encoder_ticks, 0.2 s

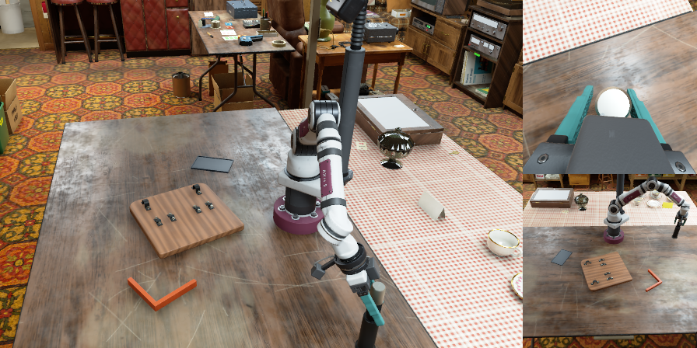R joints -33 45 80 -126 -63 98, 364 375 132, -17 47 -87, 94 34 0, 52. Camera 1142 506 932, -74 -42 -52, -51 86 3
1675,2565,2955,617,1330,3160,52

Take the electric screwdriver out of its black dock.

1675,2564,2956,615,1332,3161,52
